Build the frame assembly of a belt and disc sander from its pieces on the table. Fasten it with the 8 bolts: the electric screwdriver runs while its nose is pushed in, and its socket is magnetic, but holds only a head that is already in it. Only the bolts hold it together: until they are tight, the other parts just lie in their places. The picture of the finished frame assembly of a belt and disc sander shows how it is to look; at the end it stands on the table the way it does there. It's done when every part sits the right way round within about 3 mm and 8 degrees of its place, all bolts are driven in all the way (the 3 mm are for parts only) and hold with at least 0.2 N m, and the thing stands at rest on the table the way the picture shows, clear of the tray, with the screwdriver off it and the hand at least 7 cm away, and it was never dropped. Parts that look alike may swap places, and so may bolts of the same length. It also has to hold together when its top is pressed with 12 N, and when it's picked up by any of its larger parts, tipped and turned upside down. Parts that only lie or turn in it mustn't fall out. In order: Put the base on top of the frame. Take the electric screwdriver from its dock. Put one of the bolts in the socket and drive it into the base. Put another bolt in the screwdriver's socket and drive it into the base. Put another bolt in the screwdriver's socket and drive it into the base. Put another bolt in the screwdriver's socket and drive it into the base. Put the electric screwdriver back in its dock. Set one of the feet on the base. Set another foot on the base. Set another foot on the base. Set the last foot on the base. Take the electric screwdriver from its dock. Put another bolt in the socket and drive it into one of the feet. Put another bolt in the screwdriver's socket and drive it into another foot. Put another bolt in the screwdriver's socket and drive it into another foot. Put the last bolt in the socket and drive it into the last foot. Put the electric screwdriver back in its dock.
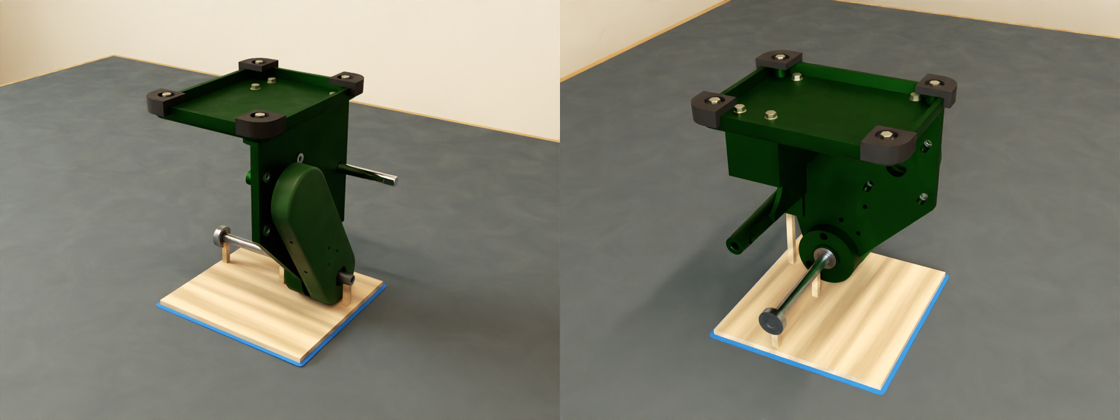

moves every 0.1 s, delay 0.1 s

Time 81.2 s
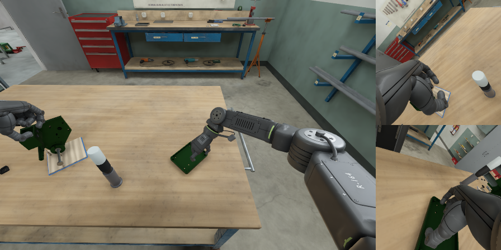C544 R515636342498600499417497444032t513508594i513568592m505537562r492534555l482532550e578573303 L405565313501600500500500400009t514476590i515445592m505464562r492466555l482467550e382516218

Rt501510497i501490500
Rt501511499i501490500
Rt502510500i501495500
Rt500505500i500499499
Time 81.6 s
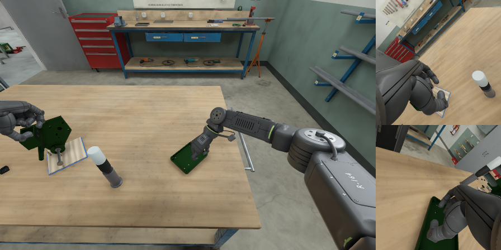C544 R515636342498600499417497444014t514520590i514557592m505537562r492534555l482532550e578573303 L405565313501600500500500400009t514476590i515445592m505464562r492466555l482467550e382516218

Rt500502499i501493497m500500499r500500499l500500498
Rt501510495i503484492m500500497r500500497
Rt502520490i505477487
Rt502518491i503484491m500500497l501500498
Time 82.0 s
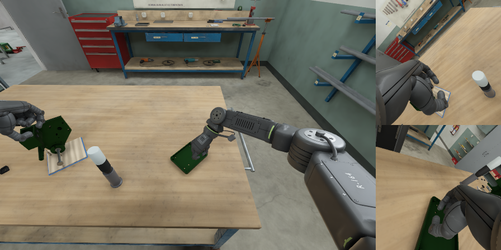C544 R515636342498600499417497444000t515531587i517543584m505536560r492534553l482532549e578573303 L405565313501600500500500400009t514476590i515445592m505464562r492466555l482467550e382516218

Rt500493503i498512507m500500502r500500502l500500501
Rm500500502r500500502
hold
Rt500495502i499505502m500500502r500500501
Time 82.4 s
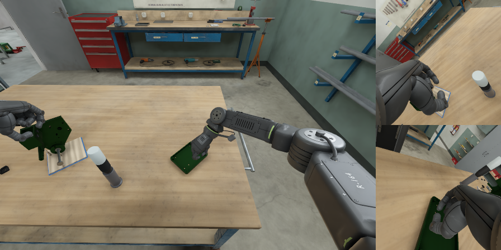C544 R515636342498600499417497444006t515526589i515553591m505536561r492534555l482532549e578573303 L405565313501600500500500400009t514476590i515445592m505464562r492466555l482467550e382516218

hold
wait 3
R500499501499503499500
R500499502498507498500
R499498504496512497500e496495502
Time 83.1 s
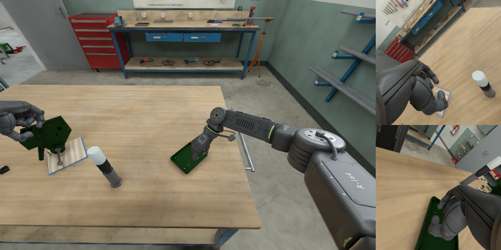C544 R515636342498600498417498445009t515524590i515554592m505536562r492534555l482532550e578573303 L405565313501600500500500400009t514476590i515445592m505464562r492466555l482467550e382516218

R499498505495515495500
R499498506493518494500
R500498506493520494500
R500498507493521494500
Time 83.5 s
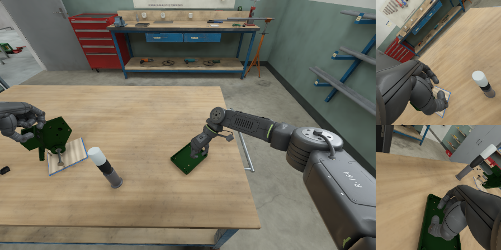C544 R514636344503600491408500461009t515524590i515554592m505536562r492534555l482532550e577572304 L405566313501600500500500400009t514476590i515445592m505464562r492466555l482467550e382516218

R500498507493522493500
R500498507492522493500
R500498507492522493500
R500498507492522493500
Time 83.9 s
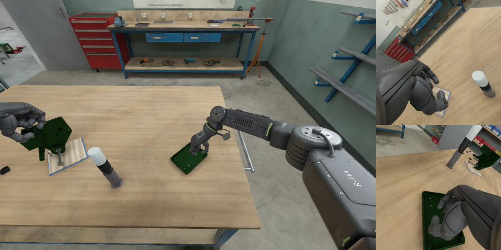C544 R514636346508598481401505485009t515524590i515554592m505536562r492534555l482532550e576571304 L405566313501600500500500400009t514476590i515445592m505464562r492466555l482467550e382516218

R499498507492522493500e495493504
R499497507493521493500
R500497507493521493500 L502499498
R500498507493521493500 L506501499501501498500
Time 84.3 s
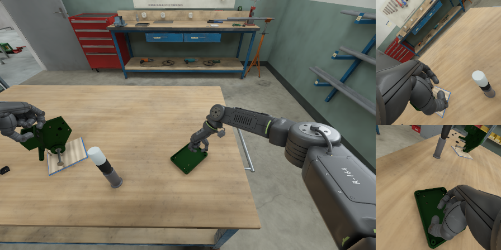C544 R514635348510595469401513510009t515524590i515554592m505536562r492534555l482532550e575568306 L405566313501600500500500400009t514476590i515445592m505464562r492466555l482467550e382516218

R500498508493521493500 L513503501501503496500
R500498508492521493500 L522507504502505492500
R500498508492522493500 L531510507503508489500
R500498508492522493500 L541512508504510486500
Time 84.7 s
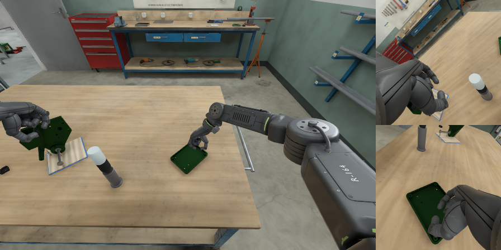C544 R513634350509590458408523532009t515524590i515554592m505536562r492534555l482532550e572567307 L410567314506600501496502400009t514476590i515445592m505464562r492466555l482467550e380519220

R500498508493522493500e492492503 L549513509505512483500
R501499507493522493500 L553514510505513481500
R500499507493522493500 L554515510505514480500
R501499507494522493500 L554516511505513481500
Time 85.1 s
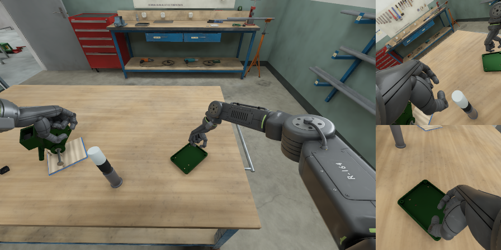C544 R513633353504586448422535551009t515524590i515554592m505536562r492534555l482532550e570564307 L426572318525597504483509402009t514476590i515445592m505464562r492466555l482467550e375530228

R501499507496521494500 L553517511505513482500
R501500506498522494500 L552520510505512485500
R500501506501522493500 L551525509505512489500
R501501506503522493500e501485502 L548532509505511495500
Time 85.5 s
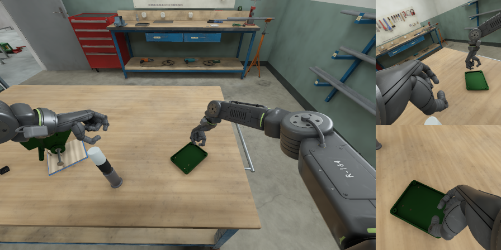C544 R512633355496583444440543568009t515524590i515554592m505536562r492534555l482532550e570562308 L444578322544590503471518406009t514476590i515445592m505464562r492466555l482467550e372552241

R501501506504522493500 L544538509504510502500
R501502506505522493500 L541544508504510507500
R501502505505523493500 L541548507504510510500
R500502505505523493500 L541550507504510512500
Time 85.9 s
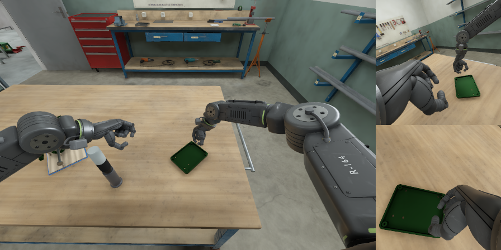C544 R512634357491585449460544581009t515524590i515554592m505536563r492534555l482532550e570557308 L457589325544590502461521410009t514476590i515445592m505464562r492466555l482467550e377573251

R500502505506522493500 L541551507504509513500
R500503505506522493500e489489502 L540550508505509513500
R500503505505522493500e489494502 L540550508505509513500e536535526
R500503504505522492500e490501502 L540551508504509513500
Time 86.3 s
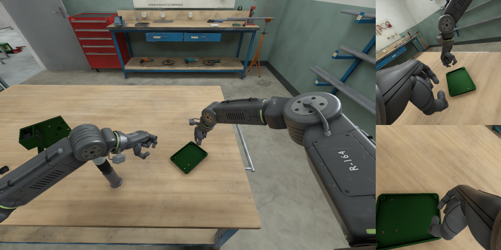C544 R511635360485590459490540591009t515524590i515554592m505536563r492534555l482532550e567551309 L472609328530595502447519417009t515476590i515445592m505464562r492466555l482467550e390593265

R499502505505522492500e490505502 L541551508504509513500
R500504504506523492500e490509502 L540552507504509513500
R500503506506523493500e489510501 L538549507504508512500e539522516
R499503505506522493500e488513501 L533543506504507510500
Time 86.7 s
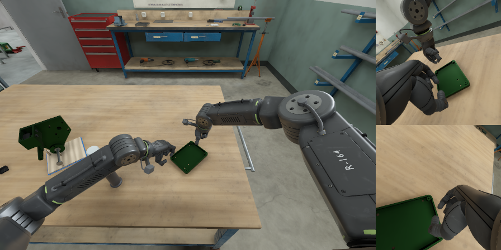C544 R511636362484593468518534592009t515524590i515554592m505536563r492534555l482532550e564552309 L485626331516599503436513424009t515476590i515445592m505464562r492466555l482467550e404602272

R499503505506522493500e487517501 L528536505503506509500
R499504505505523492500e485520500 L519525503502504506500
R499504505505523492500 L510514502
R499503506505522493500 L503505501501501501500
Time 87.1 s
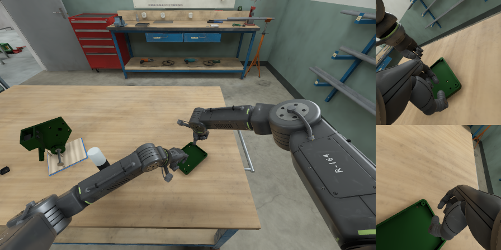C544 R510639365485596478544526586009t515524590i515554592m505536563r492534555l482532550e559559309 L494639333507600506430509429009t515476590i515445592m505464562r492466555l482467550e412607275

R498502505506521493500
R499502504505518494500
R499501503504515494500
R500501502503510496500e481502499
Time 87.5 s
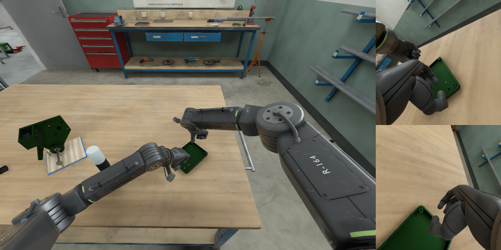C544 R512640369488598487565518574009t515524590i515554592m505536563r492534555l482532550e554562311 L496639335507600506429509430009t515476590i515445592m505464562r492466555l482467550e414608277

hold
R501500499501502499500
R501499499500501500500
R501499499
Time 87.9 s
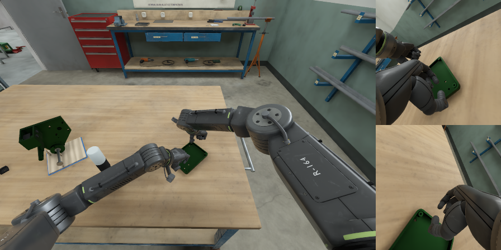C544 R510640368490599489570514570009t515524590i515554592m505536563r492534555l482532550e549560309 L494638333507600506430509430009t515476590i515445592m505464562r492466555l482467550e412606274

hold
hold
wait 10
R500501499 L501501499
R500506499 L501506499
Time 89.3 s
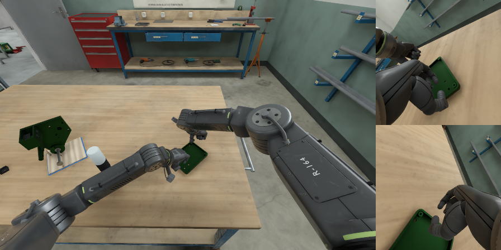C544 R510640368490599489570515570009t515524590i515554592m505536563r492534555l482532550e549560309 L494638333507600506430509430009t515476590i515445592m505464562r492466555l482467550e412606274

R501512499 L501512499
R501517499 L501518499
R502519499501499500500 L501520499
R501518498 L501519498
